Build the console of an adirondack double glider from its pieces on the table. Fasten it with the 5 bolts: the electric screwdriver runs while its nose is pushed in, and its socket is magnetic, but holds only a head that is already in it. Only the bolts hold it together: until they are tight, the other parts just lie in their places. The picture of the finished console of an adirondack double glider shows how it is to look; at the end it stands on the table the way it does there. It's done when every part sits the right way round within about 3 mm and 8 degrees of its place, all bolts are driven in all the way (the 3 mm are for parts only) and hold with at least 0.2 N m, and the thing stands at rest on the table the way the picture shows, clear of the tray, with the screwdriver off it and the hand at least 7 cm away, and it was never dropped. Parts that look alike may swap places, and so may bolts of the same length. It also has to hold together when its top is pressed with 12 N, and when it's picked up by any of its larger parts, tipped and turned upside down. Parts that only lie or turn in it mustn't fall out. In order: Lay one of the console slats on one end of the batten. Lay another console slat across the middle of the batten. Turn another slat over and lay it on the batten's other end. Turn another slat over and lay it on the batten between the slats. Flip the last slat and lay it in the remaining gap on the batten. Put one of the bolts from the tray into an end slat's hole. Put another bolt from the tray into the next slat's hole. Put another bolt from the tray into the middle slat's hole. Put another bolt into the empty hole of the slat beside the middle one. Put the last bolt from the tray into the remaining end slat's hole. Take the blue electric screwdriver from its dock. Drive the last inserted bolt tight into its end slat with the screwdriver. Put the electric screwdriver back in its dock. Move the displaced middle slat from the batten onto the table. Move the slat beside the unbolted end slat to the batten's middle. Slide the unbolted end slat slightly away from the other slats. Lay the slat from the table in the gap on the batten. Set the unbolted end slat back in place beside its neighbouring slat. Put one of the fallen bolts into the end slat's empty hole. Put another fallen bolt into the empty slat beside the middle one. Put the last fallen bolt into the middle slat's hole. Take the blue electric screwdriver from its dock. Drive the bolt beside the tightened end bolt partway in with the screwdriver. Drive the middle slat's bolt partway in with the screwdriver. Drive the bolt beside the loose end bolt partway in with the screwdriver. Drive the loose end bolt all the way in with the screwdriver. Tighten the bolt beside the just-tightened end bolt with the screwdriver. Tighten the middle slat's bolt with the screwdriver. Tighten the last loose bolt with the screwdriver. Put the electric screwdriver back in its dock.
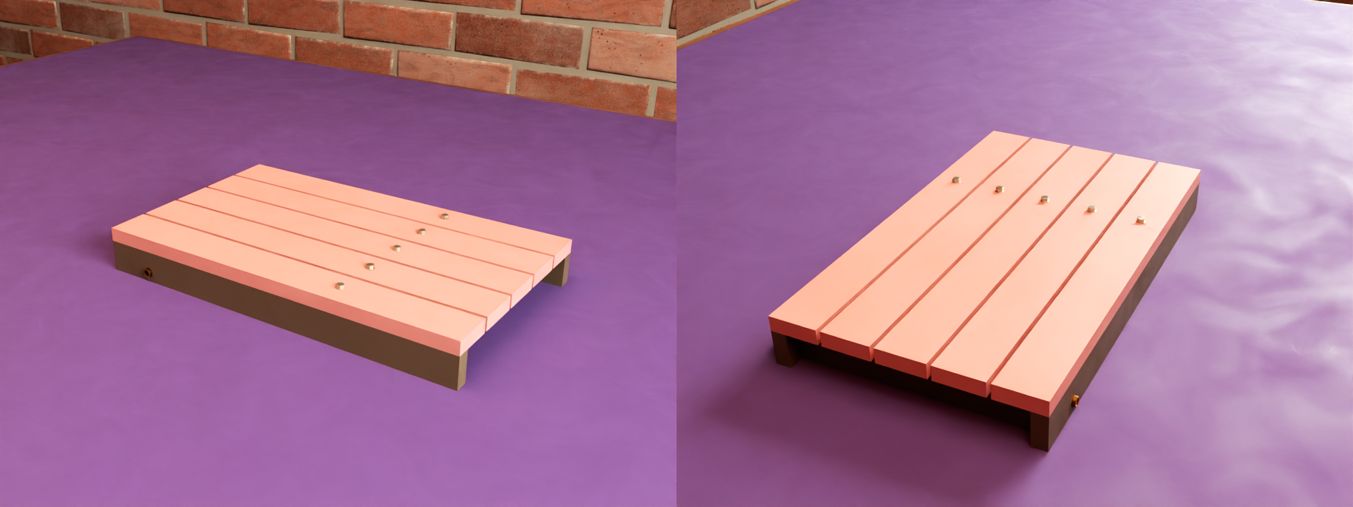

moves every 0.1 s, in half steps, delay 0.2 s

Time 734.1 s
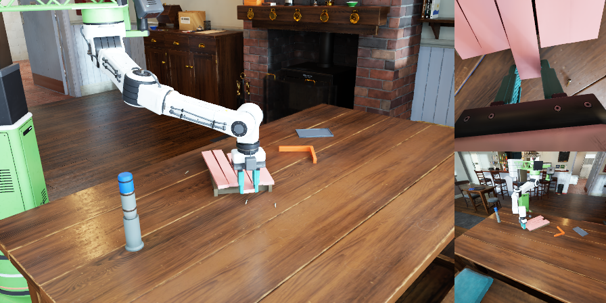C522 R508652546499600501599501516035e430573562

hold
hold
hold
hold
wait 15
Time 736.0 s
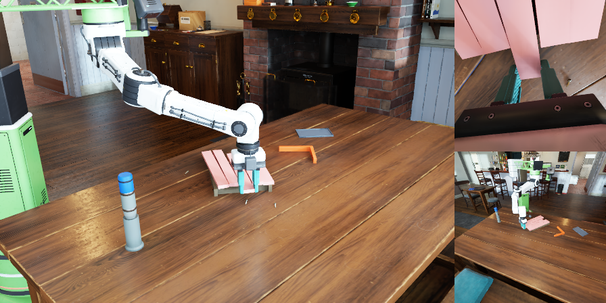C522 R508652546499600500599501516034e430573562

hold
hold
hold
hold
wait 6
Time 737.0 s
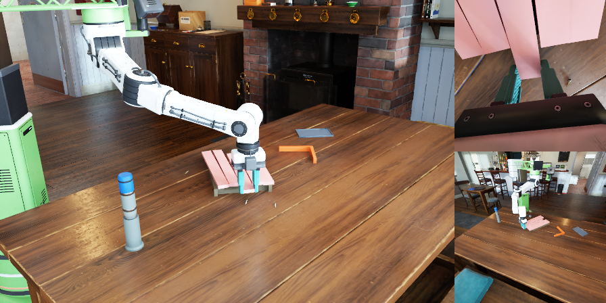C522 R508652546499600500599501516034e430573562

hold
hold
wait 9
R499494501
R500486503
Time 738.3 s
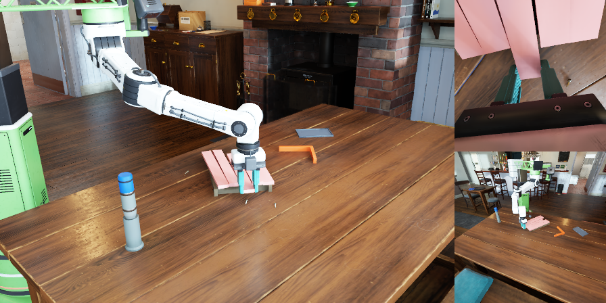C522 R508652546499600500599501516034e430573562

R500470500
R499454499
R494442500503498500500
R487438498503496500500
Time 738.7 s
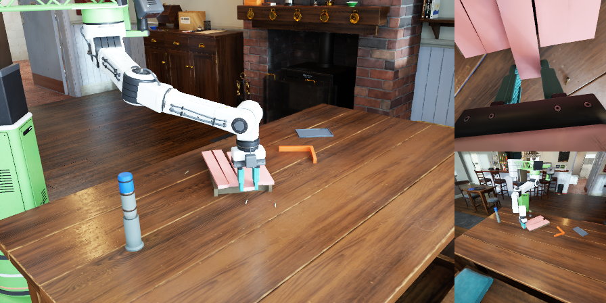C522 R508650547499600500599501516034e429571561

R475444490501492499500
R457452482501486501500
R439466471501480501500
R425478465501476501500
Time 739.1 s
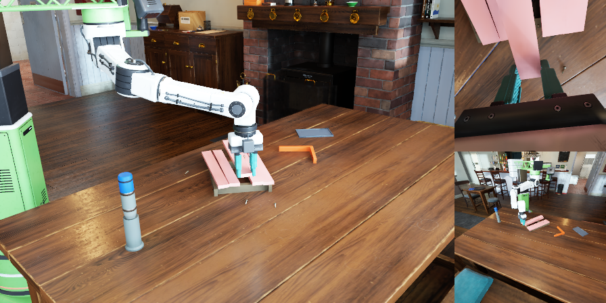C522 R505638546500600500598500520034e424565558

R417490462503474500500e418500477
R416500463503472500500
R423514465501476501500
R434526471501480501500
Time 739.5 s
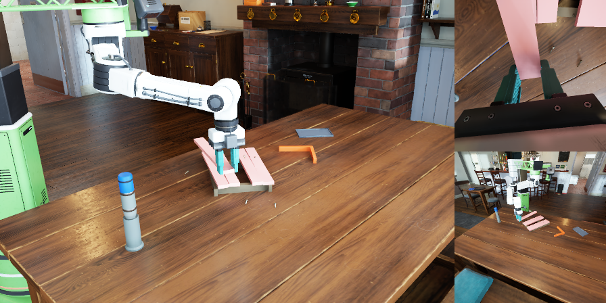C522 R490632538500600500593500537034e410562553

R451540482501484501500
R468552488501490501500
R483560493500494500500
R492562497
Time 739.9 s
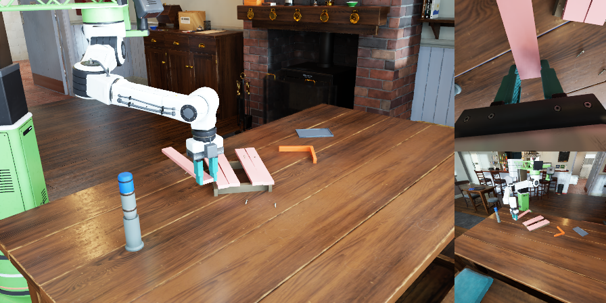C522 R476638532499600500586500551034e397564551

R497558500
R500552500
R500542503
R500532503
